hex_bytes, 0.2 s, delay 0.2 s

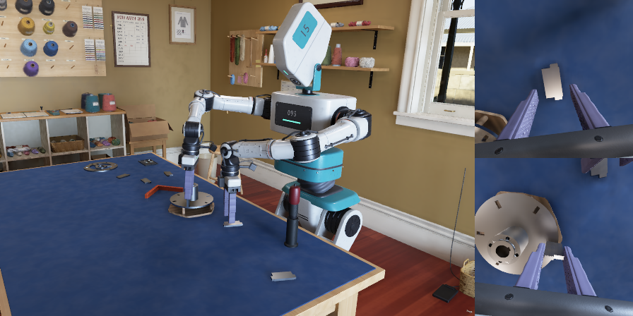R -178 530 1412, -6 100 0, -5 0 -100, 33. L -15 586 1336, 0 100 0, 26 0 -97, 58. Base. Camera 622, 1 26 97, 100 -3 0

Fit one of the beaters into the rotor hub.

800800800800800800D207FF8008598008008008B2800800800
